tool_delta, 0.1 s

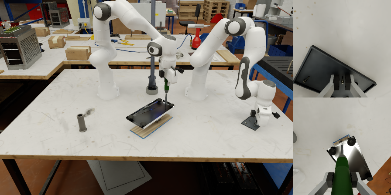R 131 548 1126, 0 100 0, 33 0 -94, 31. L 723 785 1022, 4 100 -2, -27 0 -96, 10. Camera 805, 0 51 86, 100 0 0

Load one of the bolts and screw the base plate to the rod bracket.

R499499506500500501490 L500500502
